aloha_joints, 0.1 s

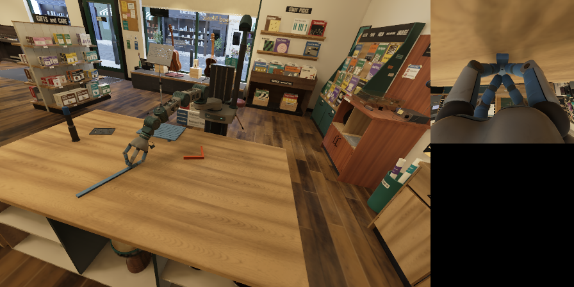R joints 33 -21 82 31 5 26 -42, 894 -260 34, 63 -22 -74, 73 50 47, 11, tips 0 -19 159, 20 0 159, 0 11 154, -11 0 154. Torso joints 551. Base. Camera 1578 340 695, -84 -16 -51, -24 96 10
[0.573, -0.374, 1.426, 0.539, 0.093, 0.448, -0.733, 0.07, 0.000, -0.019, 0.159, 0.020, 0.000, 0.159, 0.000, 0.011, 0.154, -0.011, 0.000, 0.154, 0.551, 0.000, 0.000, 0.000]

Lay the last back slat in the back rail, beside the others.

[0.578, -0.381, 1.426, 0.545, 0.093, 0.442, -0.733, 0.00, 0.000, -0.009, 0.153, 0.004, 0.000, 0.151, 0.000, 0.006, 0.152, -0.007, 0.000, 0.151, 0.551, 0.000, 0.000, 0.000]
